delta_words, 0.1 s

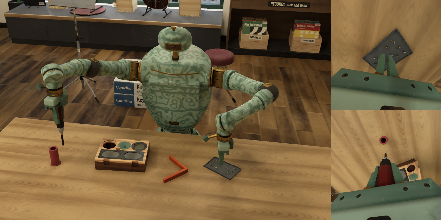R -451 829 1352, 0 100 -1, 28 0 96, 31. L 264 1038 1337, 0 100 0, 6 0 100, 8. Base. Camera 1089, 0 50 87, 100 -1 0

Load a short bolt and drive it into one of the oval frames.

R up 1 tipaway 0 close 9 L left 1 down 6 ccw 1 open 1 B500500500
